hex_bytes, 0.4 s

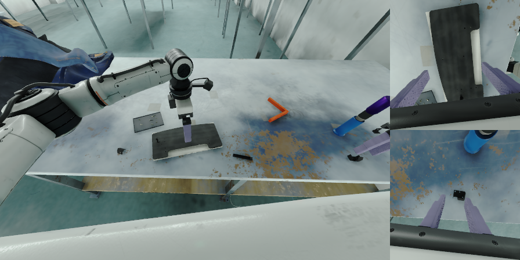R 670 458 232, -1 100 0, 99 1 -11, 47. L -42 433 337, 0 100 0, 22 0 -98, 128. Base. Head -6 54. Camera 528, 0 81 59, 100 0 0

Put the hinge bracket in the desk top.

7F887180C7FF80081EA27800800800800800800000800800800800800
